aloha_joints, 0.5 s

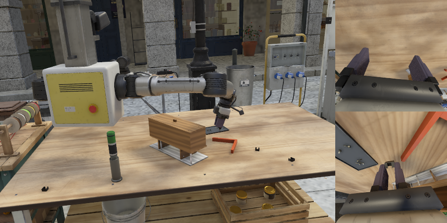R joints 78 108 -99 100 107 -76 63, 240 -624 81, -7 28 -96, -97 -24 0, 18. L joints 82 6 -70 98 85 -110 90, 443 -63 244, 0 0 -100, 0 -100 0, 94. Torso joints 253. Base. Camera -1218 -575 629, 94 15 -30, 14 -99 -6
[1.432, 0.104, -1.223, 1.718, 1.477, -1.919, 1.574, 1.00, 1.354, 1.881, -1.730, 1.748, 1.862, -1.322, 1.107, 0.19, 0.253, 0.000, 0.000, 0.000]

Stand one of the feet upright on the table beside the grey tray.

[1.432, 0.105, -1.223, 1.719, 1.477, -1.919, 1.574, 1.00, 1.309, 1.608, -1.740, 1.698, 2.246, -1.550, 0.982, 0.00, 0.252, 0.000, 0.000, 0.000]
